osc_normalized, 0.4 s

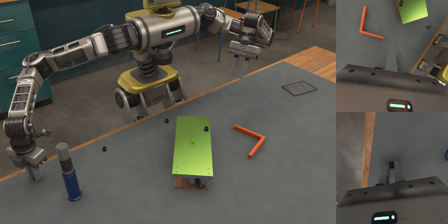R 180 -641 19, 0 0 -100, 87 49 0, 14. L 336 147 213, 12 -36 -92, -95 -31 0, 26. Base. Camera 998 -710 785, -64 50 -59, 61 79 1

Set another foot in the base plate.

[0.008, 0.068, 0.181, -0.001, 0.000, -0.015, 1.00, 0.000, 0.000, 0.000, 0.000, 0.000, 0.000, 0.53, 0.000, 0.000, 0.000]
